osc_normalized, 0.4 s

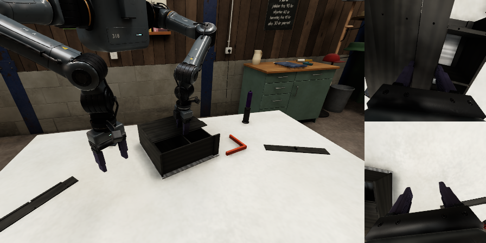R 409 -370 208, 1 0 -100, 0 -100 0, 68. L 387 19 137, -13 7 -99, 91 -38 -15, 53. Base. Camera 866 -586 581, -55 69 -46, 79 61 -2

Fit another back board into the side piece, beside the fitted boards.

[0.000, 0.000, 0.000, 0.000, 0.000, 0.000, -0.45, 0.005, 0.008, -0.005, -0.003, -0.001, 0.000, -0.46, 0.000, 0.000, 0.000]
